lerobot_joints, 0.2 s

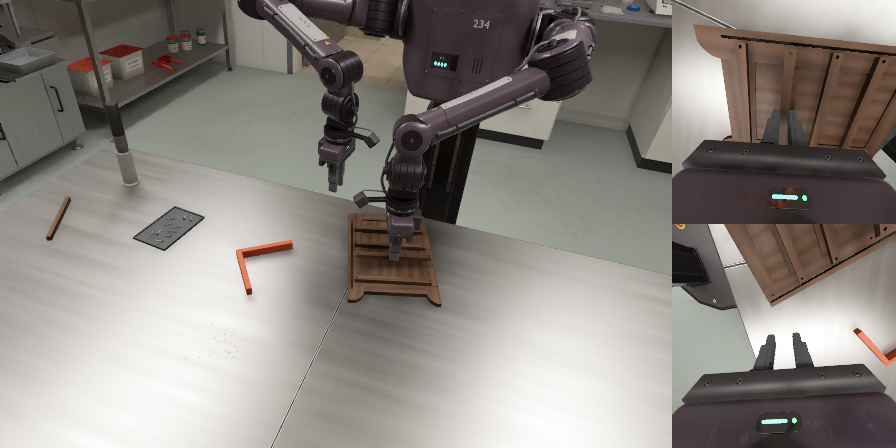R joints 110 54 -125 127 -68 -2 -106, 365 -221 863, 0 0 -100, 100 -9 0, 24. L joints 95 -2 -121 73 -61 12 -85, 497 -33 803, 1 0 -100, -95 -31 -1, 11. Torso joints 701. Base. Camera 1313 88 1490, -76 -24 -60, -33 94 4
{"right_j1.pos": 109.7, "right_j2.pos": 54.5, "right_j3.pos": -124.7, "right_j4.pos": 126.9, "right_j5.pos": -68.2, "right_j6.pos": -2.0, "right_j7.pos": -106.5, "right_grip.pos": 22, "left_j1.pos": 94.7, "left_j2.pos": -2.0, "left_j3.pos": -120.8, "left_j4.pos": 73.1, "left_j5.pos": -61.2, "left_j6.pos": 12.3, "left_j7.pos": -84.7, "left_grip.pos": 10, "t1.pos": 700.6, "forward.pos": 0.0, "left.pos": 0.0, "turn_left.pos": 0.0}

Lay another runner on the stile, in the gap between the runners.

{"right_j1.pos": 109.7, "right_j2.pos": 54.5, "right_j3.pos": -124.7, "right_j4.pos": 126.9, "right_j5.pos": -68.2, "right_j6.pos": -2.0, "right_j7.pos": -106.5, "right_grip.pos": 22, "left_j1.pos": 93.8, "left_j2.pos": -2.4, "left_j3.pos": -121.2, "left_j4.pos": 72.3, "left_j5.pos": -60.5, "left_j6.pos": 11.9, "left_j7.pos": -84.9, "left_grip.pos": 0, "t1.pos": 700.6, "forward.pos": 0.0, "left.pos": 0.1, "turn_left.pos": 0.0}
